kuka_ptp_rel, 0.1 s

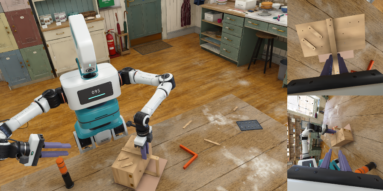R joints 78 64 -58 83 -42 95 -160, 448 -241 1120, -11 83 -54, 9 -53 -84, 28. L joints 99 28 -104 90 -81 81 -80, 492 126 914, -1 0 -100, -65 76 1, 20. Torso joints 352. Base. Camera 1274 -194 1854, -77 34 -55, 45 89 -8

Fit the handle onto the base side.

L: PTP_REL {A1 -0.07, A2 -0.19, A3 0.00, A4 -0.05, A5 -0.03, A6 -0.05, A7 0.14}
L: GRIP(10.0)
